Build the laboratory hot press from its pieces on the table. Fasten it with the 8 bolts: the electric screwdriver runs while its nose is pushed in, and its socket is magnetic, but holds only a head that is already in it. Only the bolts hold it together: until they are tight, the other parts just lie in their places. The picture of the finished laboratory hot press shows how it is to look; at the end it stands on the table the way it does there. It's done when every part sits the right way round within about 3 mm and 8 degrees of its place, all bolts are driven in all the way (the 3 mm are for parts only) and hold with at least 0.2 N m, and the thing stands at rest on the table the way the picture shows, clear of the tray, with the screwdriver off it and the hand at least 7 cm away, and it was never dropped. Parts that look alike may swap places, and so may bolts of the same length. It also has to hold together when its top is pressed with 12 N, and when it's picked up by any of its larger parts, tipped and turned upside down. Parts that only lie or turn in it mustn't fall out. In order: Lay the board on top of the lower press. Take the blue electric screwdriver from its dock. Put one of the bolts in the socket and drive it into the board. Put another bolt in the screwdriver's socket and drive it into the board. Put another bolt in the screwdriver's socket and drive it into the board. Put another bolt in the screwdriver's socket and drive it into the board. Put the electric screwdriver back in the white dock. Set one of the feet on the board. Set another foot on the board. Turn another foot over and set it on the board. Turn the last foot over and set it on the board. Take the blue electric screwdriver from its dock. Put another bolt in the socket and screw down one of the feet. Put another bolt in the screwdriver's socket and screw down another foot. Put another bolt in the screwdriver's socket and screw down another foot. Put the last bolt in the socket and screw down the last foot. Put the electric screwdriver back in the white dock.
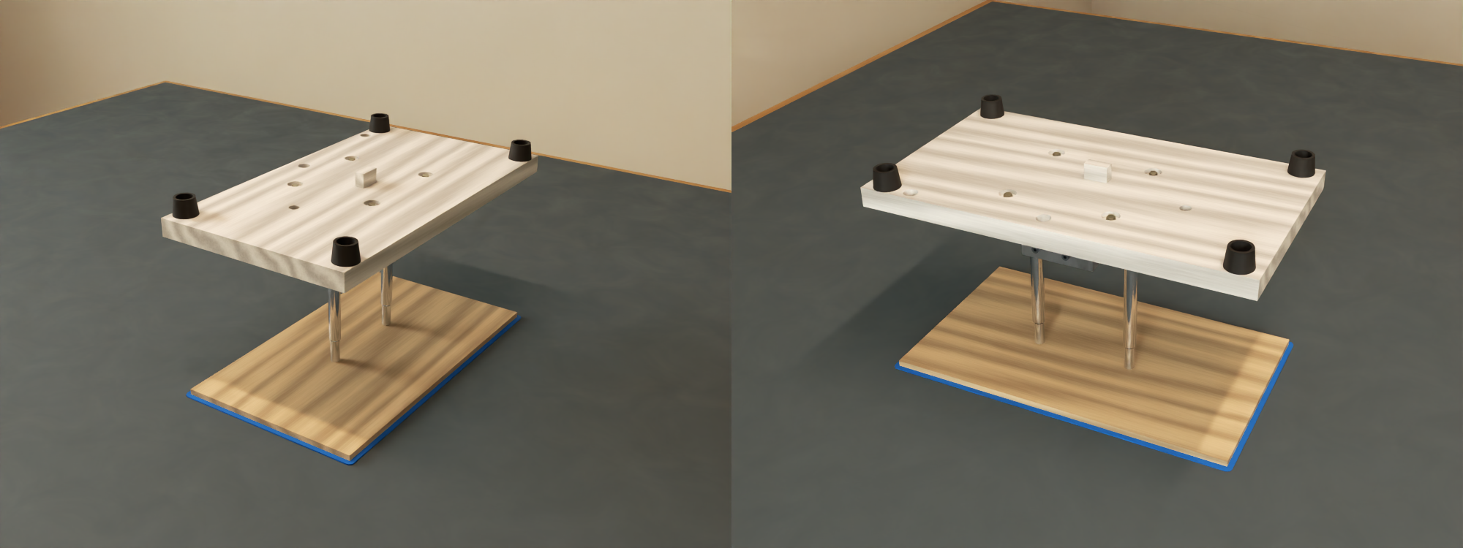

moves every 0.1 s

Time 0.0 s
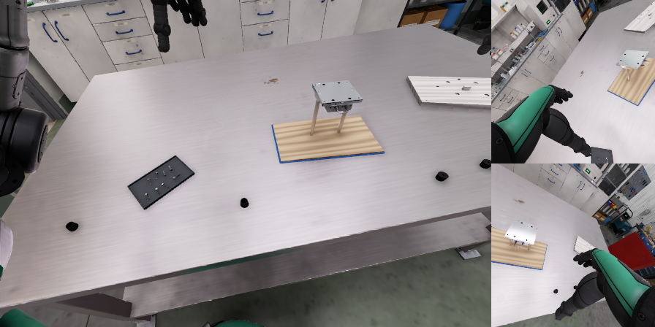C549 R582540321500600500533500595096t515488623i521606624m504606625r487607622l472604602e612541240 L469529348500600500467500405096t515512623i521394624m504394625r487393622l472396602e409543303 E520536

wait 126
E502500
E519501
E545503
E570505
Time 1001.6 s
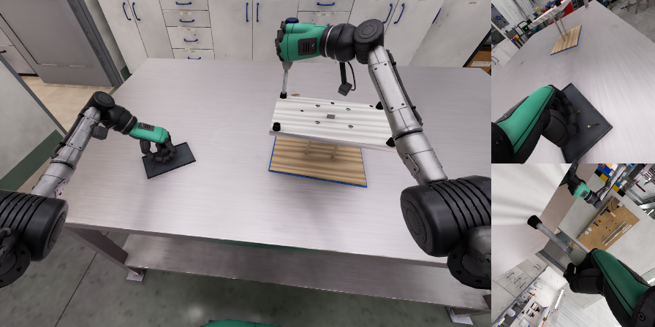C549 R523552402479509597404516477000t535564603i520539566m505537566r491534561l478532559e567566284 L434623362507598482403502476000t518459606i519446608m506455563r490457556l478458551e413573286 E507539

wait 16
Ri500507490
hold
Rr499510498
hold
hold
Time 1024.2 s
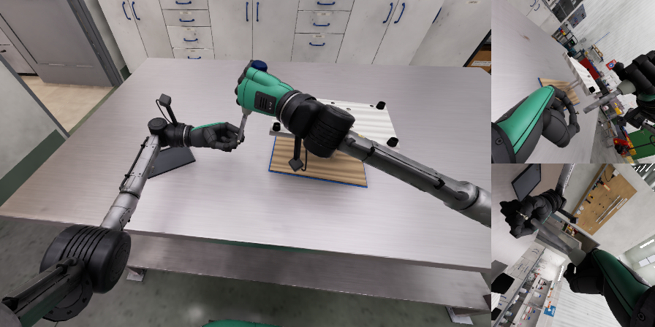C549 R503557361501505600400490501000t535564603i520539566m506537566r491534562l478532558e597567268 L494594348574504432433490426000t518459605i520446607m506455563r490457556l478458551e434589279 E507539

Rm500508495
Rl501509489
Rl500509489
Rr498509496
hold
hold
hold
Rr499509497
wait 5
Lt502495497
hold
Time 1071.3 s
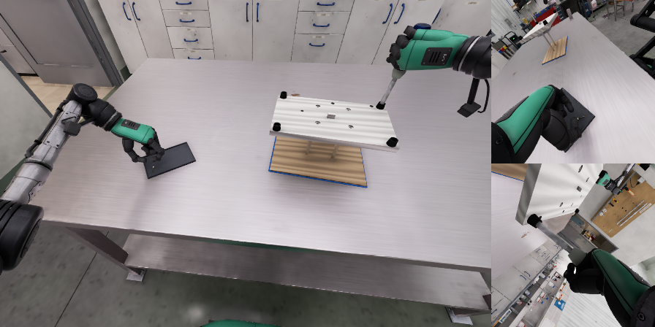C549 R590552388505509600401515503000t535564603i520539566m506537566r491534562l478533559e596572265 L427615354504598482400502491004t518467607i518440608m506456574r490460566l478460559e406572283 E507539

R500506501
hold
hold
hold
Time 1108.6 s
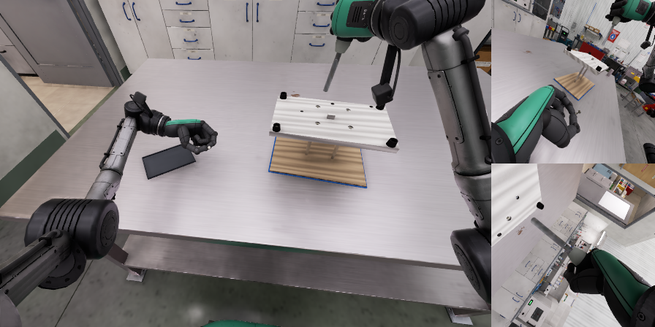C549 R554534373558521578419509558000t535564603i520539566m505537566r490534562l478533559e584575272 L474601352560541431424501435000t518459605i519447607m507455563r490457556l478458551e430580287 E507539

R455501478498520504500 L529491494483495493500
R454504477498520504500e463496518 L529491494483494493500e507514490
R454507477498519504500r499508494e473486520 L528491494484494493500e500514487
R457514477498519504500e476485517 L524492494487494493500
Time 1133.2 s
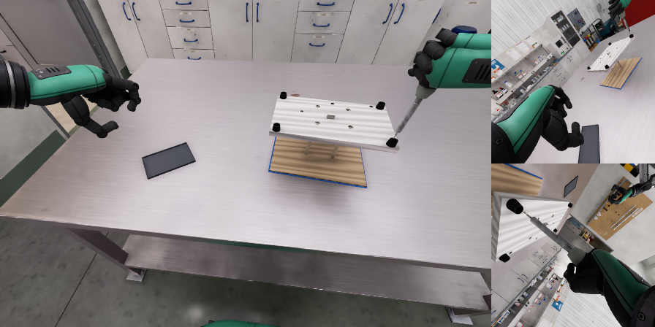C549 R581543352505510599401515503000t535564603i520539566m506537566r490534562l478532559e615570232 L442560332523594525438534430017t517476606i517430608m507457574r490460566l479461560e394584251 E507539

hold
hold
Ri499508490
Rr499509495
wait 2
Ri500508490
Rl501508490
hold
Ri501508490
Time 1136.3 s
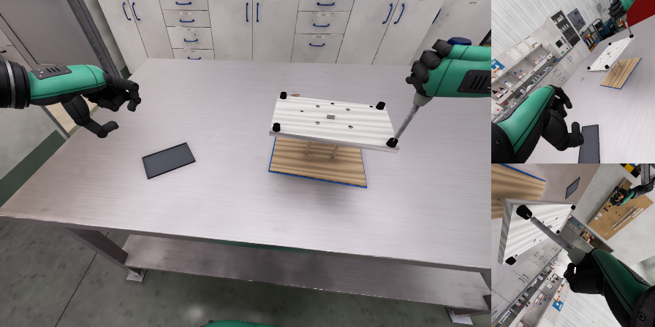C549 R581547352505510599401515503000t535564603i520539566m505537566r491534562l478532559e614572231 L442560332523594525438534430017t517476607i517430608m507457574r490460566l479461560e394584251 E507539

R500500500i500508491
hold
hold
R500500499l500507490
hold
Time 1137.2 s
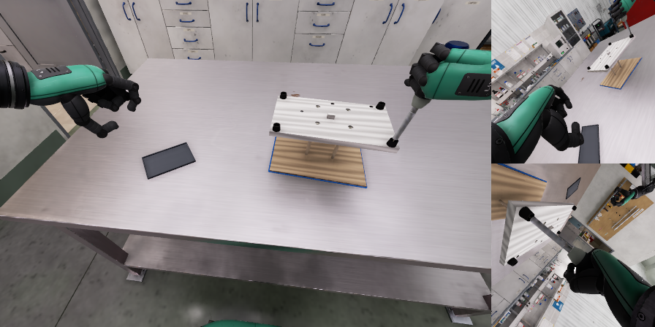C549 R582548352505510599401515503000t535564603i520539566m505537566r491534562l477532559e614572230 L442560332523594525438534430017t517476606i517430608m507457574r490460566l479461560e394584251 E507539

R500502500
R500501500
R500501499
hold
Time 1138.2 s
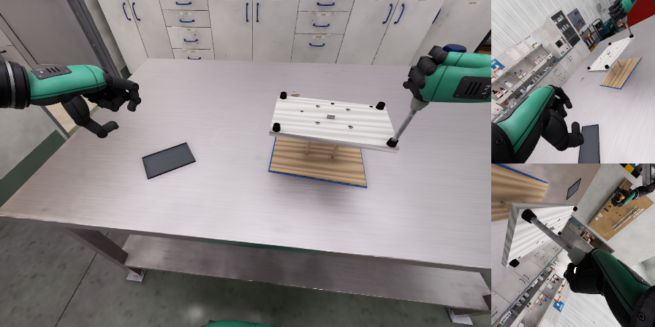C549 R582549352505510599401515503000t535564603i520539566m506537566r491534562l478532559e614573230 L442560332523594525438534430017t517476607i517430608m507457574r490460566l479461560e395584251 E507539

hold
hold
hold
Ri501507490
hold
hold
hold
Rr499509495
hold
hold
Ri500508491
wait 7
Rl500507490
Rr498508495
hold
hold
hold
Ri500508490
R499501499
R499503499
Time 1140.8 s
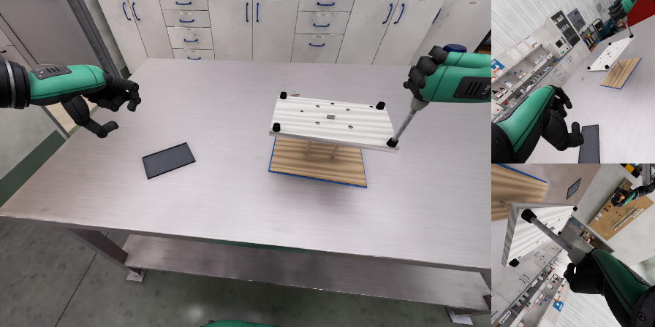C549 R582549352505510599401515503000t535564603i520539566m506537566r490534562l477532559e614573230 L442560332523594525438534430017t517476607i517430608m507457574r490460566l479461560e394584251 E507539

R500506499
R500507500500500500500m499509495l501508490
Rr499508494
hold
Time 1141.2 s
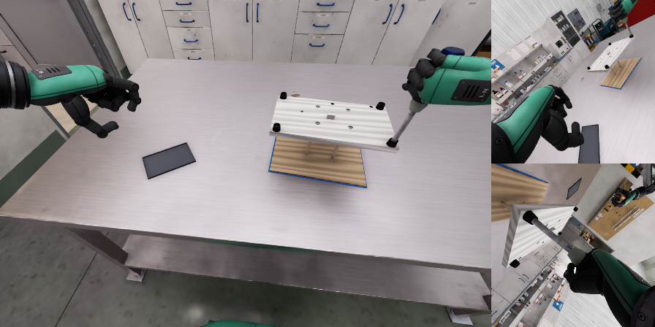C549 R582550352505509599401515504000t535564603i520539566m505537566r490534562l478532559e614574230 L442560332523594526438534430017t517476607i517430608m507457574r490460566l479461560e395585252 E507539

R500505500501499500500
Ri500508491r500509495
R500505500501500500500
hold
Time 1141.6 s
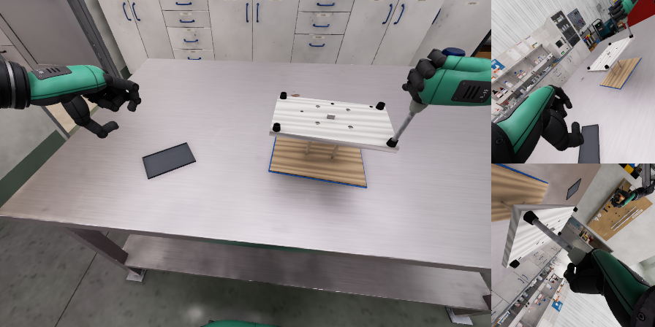C549 R582550352505509600401515503000t535564603i520539566m505537566r491534562l478532559e613574230 L442560332523594526438534430017t517476606i517430608m507457574r490460566l479461560e395585252 E507539

R499505500502500499500
hold
R500505501
Rm500508495
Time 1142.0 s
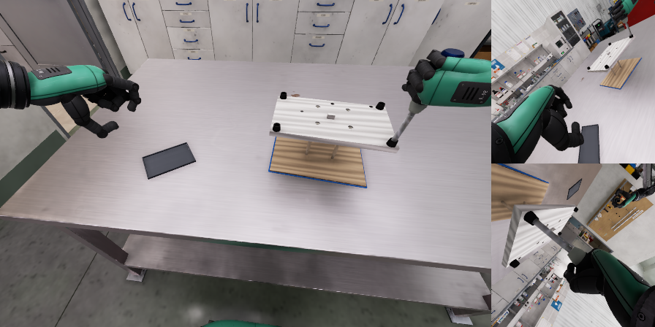C549 R582550352505508600401515503000t535564603i520539566m505537566r491534562l478532559e613574230 L442560332523594526438534430017t517476607i517430608m507457574r490460566l479461560e395585252 E507539

hold
R500505501r498508494
hold
R500505501
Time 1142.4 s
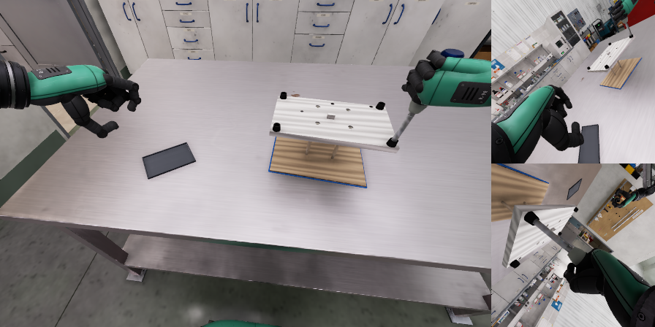C549 R582550352505508600401515503000t535564603i520539566m505537566r490534562l478532559e613574230 L442560332523594526438534430017t517476606i517430608m507457574r490460566l479461560e395585252 E507539

hold
hold
R500505501
hold
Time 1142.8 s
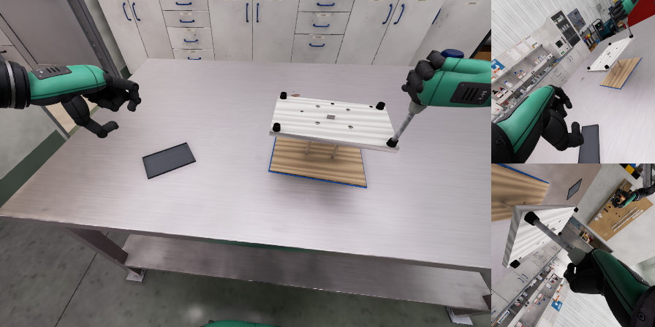C549 R582550352505508600401515503000t535564603i520539566m505537566r490534562l478532559e613574230 L442560332523594526438534430017t517476607i517430608m507457574r490460566l479461560e395585252 E507539

R500505501m500509495r499509495
hold
hold
hold
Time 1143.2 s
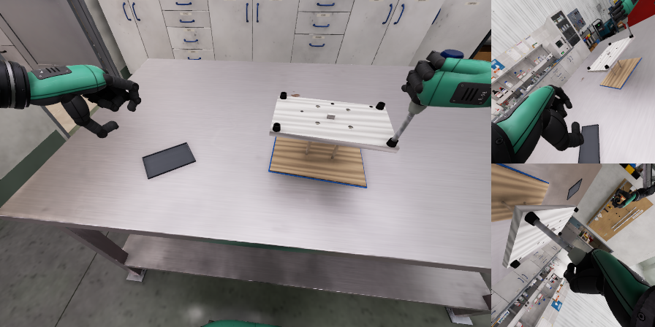C549 R582551352505508600401515503000t535564603i520539566m505537566r490534562l478532559e613574230 L442560332523594526438534430017t517476607i517430608m507457574r490460566l479461560e395585252 E507539

hold
R500505501e482522505
Ri501508491
Rr500508494
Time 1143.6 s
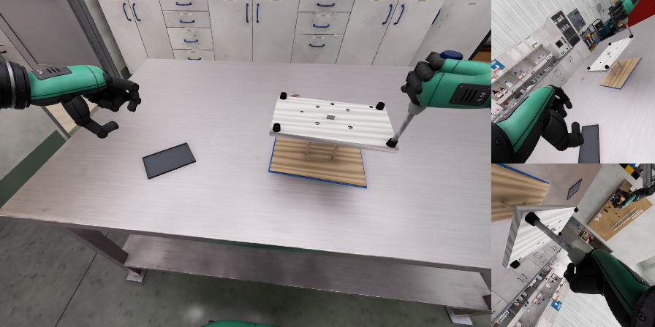C548 R582551352504508600401515503000t535564603i520539566m505537566r490534562l478532559e609579232 L442560332523594526438534430017t517476607i517430608m507457574r490460566l479461560e395585252 E507539

hold
R500505501
hold
hold
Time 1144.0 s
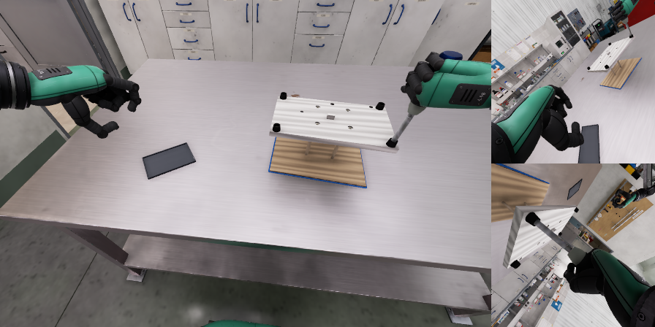C548 R582551352505508600401515503000t535564603i520539566m505537566r491534561l478532559e609579232 L442560332523594526438534430017t517476607i517430608m507457574r490460566l479461560e395585252 E507539

R500505501
Rr499509495
R500505501
hold
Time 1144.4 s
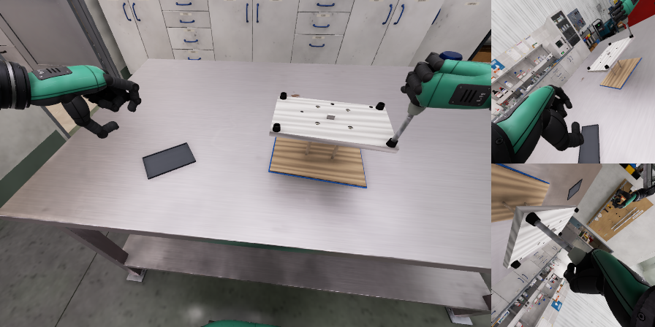C548 R582551352505508600401516503000t535564603i520539566m505537566r491534562l478532559e609579231 L442560332523594526438534430017t517476606i517430608m507457574r490460566l479461560e395585252 E507539

Rr498508495
hold
hold
hold
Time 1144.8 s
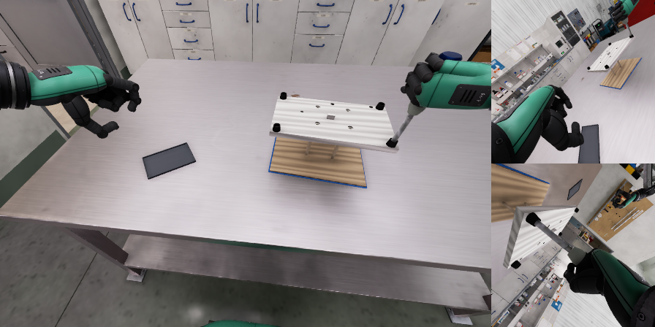C548 R582551352505508600401515503000t535564603i520539566m505537566r490534562l478532559e609579231 L442560332523594526438534430017t517476607i517430608m507457574r490460566l479461560e395585252 E507539

R500505501l500507490
Ri500508491
hold
hold
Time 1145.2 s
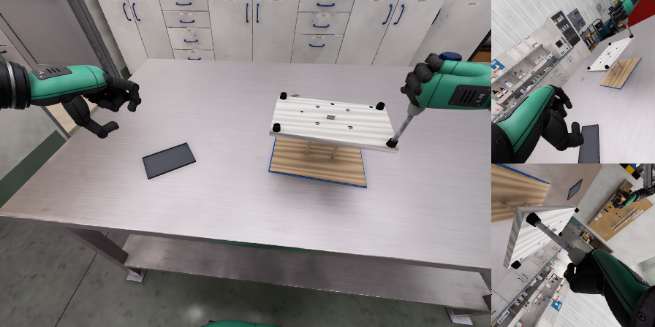C548 R582551352505508600401515503000t535564603i520539566m505537566r490534562l477532559e609579231 L442560332523594526438534430017t517476607i517430608m507457574r490460566l479461560e395585252 E507539

R500505501m500508495
hold
R500505501
hold
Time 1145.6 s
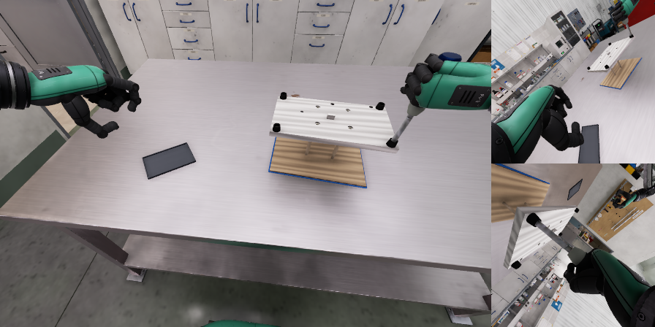C548 R582552352505508600401515503000t535564603i520539566m506537566r490534562l477532559e609579231 L442560332523594526438534430017t517476606i517430608m507457574r490460566l479461560e395585252 E507539

R500506501r500508494l501508490
hold
R500505501
hold
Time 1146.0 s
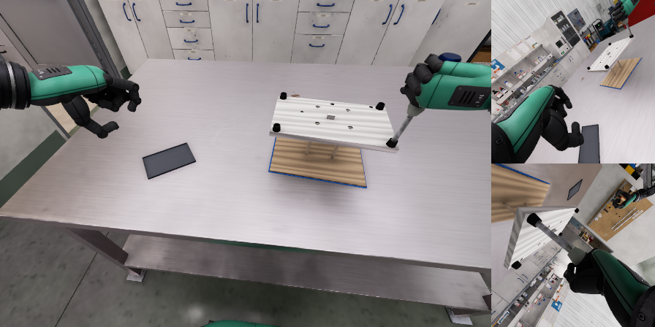C548 R582552352504508600401515503000t535564603i520539566m506537566r491534562l478533559e609579231 L442560332523594526438534430017t517476607i517430608m507457574r490460566l479461560e395585252 E507539

Ri500507490
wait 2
R500506501
Rr499508495
hold
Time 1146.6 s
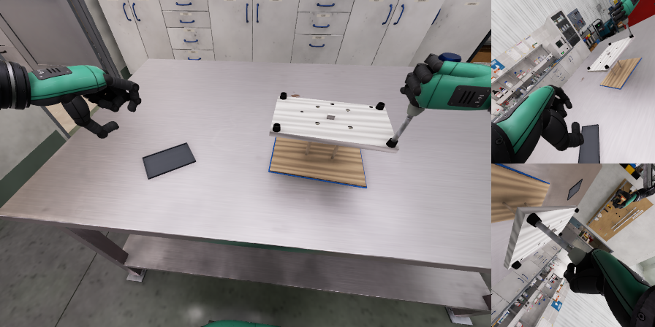C548 R582552352505508600401515503000t535564603i520539566m506537566r491534562l478532559e609579231 L442560332523594526438534430017t517476607i517430608m507457574r490460566l479461560e395585252 E507539

R500505501
hold
hold
R500506501
Rr498508494
R500505501
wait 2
R500506501
hold
Rr499509495
Ri501508491
R500505501
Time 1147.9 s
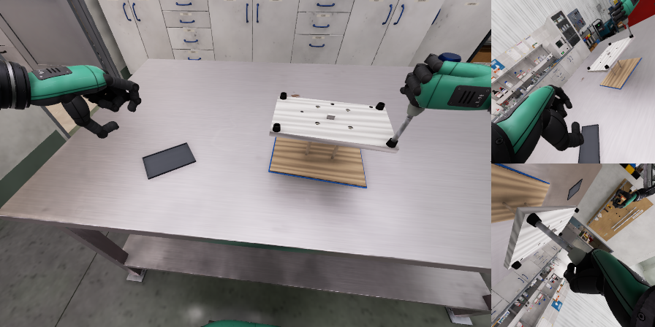C548 R582552352505508600401515503000t535564603i520539566m506537566r490534562l478533559e609579231 L442560332523594526438534430017t517476606i517430608m507457574r490460566l479461560e395585252 E507539

Rl500507489
Rr500508494
Re489512501
hold
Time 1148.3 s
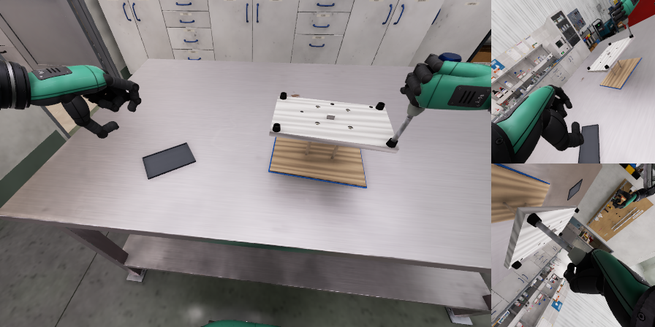C548 R582552352505508600401515503000t535564603i520539566m506537566r491534561l477532558e608581232 L442560332523594526438534430017t517476606i517430608m507457574r490460566l479461560e395585252 E507539

hold
hold
Rr499509495l501508490
hold
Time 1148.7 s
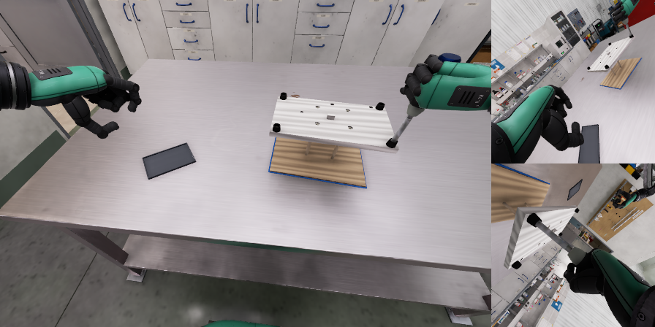C548 R582552352505508600401515503000t535564603i520539566m506537566r491534562l478532558e607581232 L442560332523594526438534430017t517476607i517430608m507457574r490460566l479461560e395585252 E507539

Ri500508491
Rm499508495
hold
hold
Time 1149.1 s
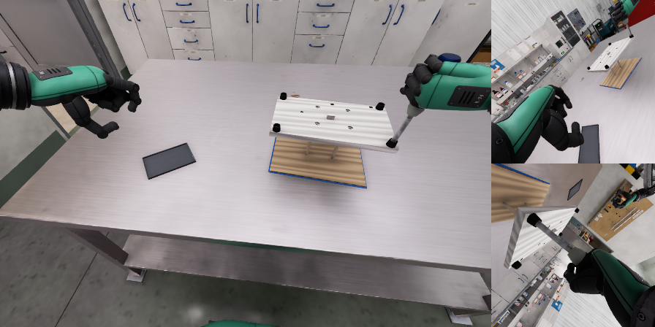C548 R582552352505508600401515503000t535564603i520539566m505537566r491534562l478532558e607581232 L442560332523594526438534430017t517476607i517430608m507457574r490460566l479461560e395585252 E507539

Rr498509495
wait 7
Rm500509495
hold
Rr499508494
hold
hold
hold
hold
hold
Rr500509495
hold
hold
hold
hold
hold
hold
Rm500509495r498508495
hold
hold
Rl501508491
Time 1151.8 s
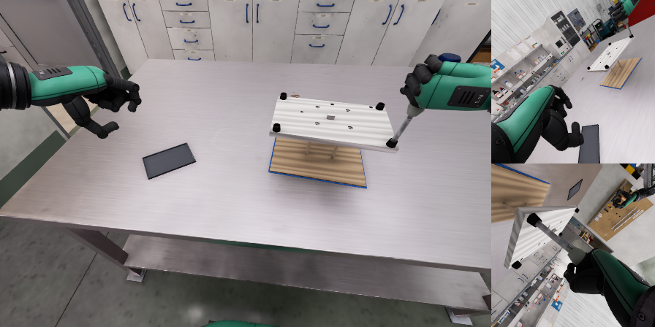C548 R582552352505508600401515503000t535564603i520539566m506537566r490534562l478532559e607581232 L442560332523594526438534430017t517476606i517430608m507457574r490460566l479461560e395585252 E507539

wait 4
Rm500508495
hold
Rr500508494
hold
hold
hold
Rl500507490
hold
hold
hold
Rr499508495
hold
hold
E497500
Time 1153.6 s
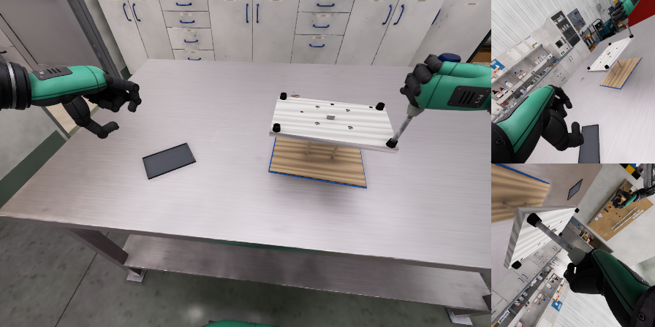C548 R582552352505508600401515503000t535564603i520539566m506537566r491534562l477532559e607582232 L442560332523594526438534430017t517476607i517430608m507457574r490460566l479461560e395585252 E506539

E480500
Rr498508494 E451500
E416500
E388500
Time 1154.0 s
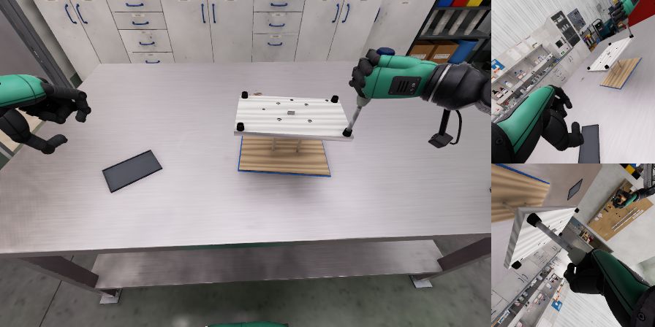C549 R559553360489508599402515488000t535564603i520539566m506537566r490534562l477532559e603582246 L425561319519594529449534421017t517476606i517430608m507457574r490460566l479461560e390585232 E497539

E372500
Ri500507490 E372500
Rl501508489 E389500
Rr499509495 E420500
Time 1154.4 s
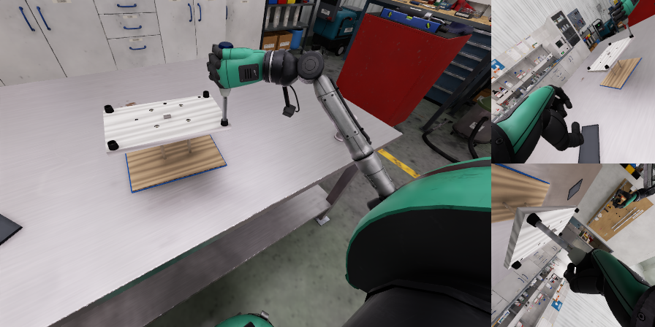C547 R486552377440508579422515439000t535564603i520539566m506537566r490533562l478532559e582582301 L392560272501594534497534406017t517476607i517430608m507457574r490460566l479461560e407585180 E464539

hold
hold
hold
Rr500509495
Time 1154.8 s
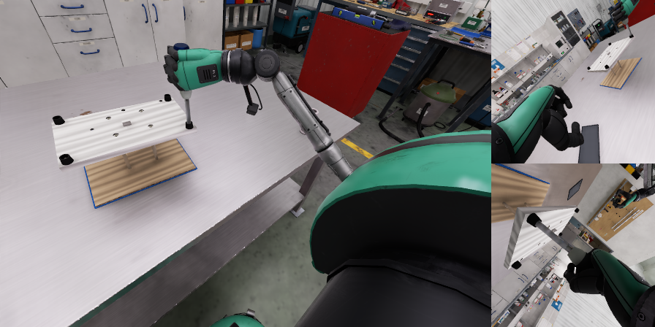C547 R461556369428508569433515428000t535564603i520539566m506537566r491534562l478532559e568586309 L385564250496594534512534407017t517476607i517430608m507457574r490460566l479461560e414589162 E458539

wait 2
Rr499508494
hold
Rl501508490
Rm499508495
hold
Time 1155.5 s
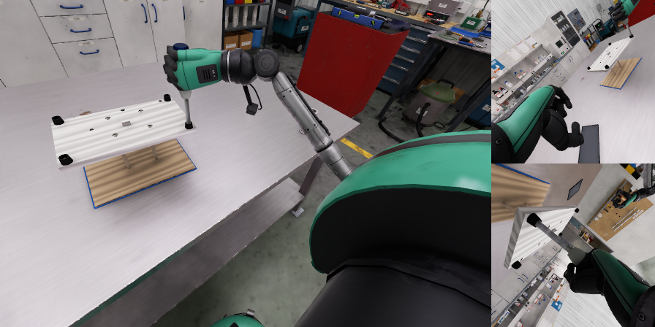C547 R461556369428508569433515428000t535564603i520539566m505537566r491534561l478532559e568585309 L385564250496594534512534407017t517476607i517430608m507457574r490460566l479461560e415589161 E458539

hold
hold
Ri501508491
hold
